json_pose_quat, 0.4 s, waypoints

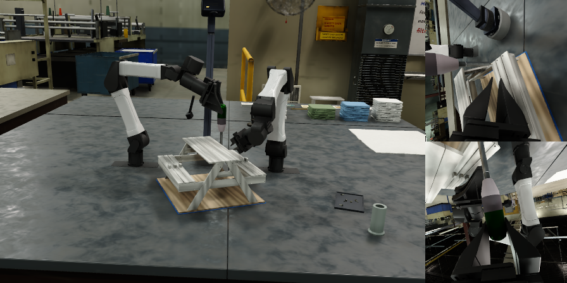R 147 62 266, 23 89 -40, -97 25 0, 35. L 185 117 135, -37 -69 -62, 21 59 -78, 14. Camera 1751 82 589, -96 -3 -27, -4 100 3
{"right": {"position": [0.147, 0.062, 0.266], "rotation": [0.434, -0.513, 0.660, 0.336], "gripper": 0.035}, "left": {"position": [0.185, 0.117, 0.135], "rotation": [0.126, -0.180, -0.882, 0.416], "gripper": 0.014}}

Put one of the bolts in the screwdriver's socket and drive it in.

{"right": {"position": [0.148, 0.064, 0.261], "rotation": [0.430, -0.515, 0.663, 0.333], "gripper": 0.025}, "left": {"rotation": [0.126, -0.179, -0.882, 0.416]}}
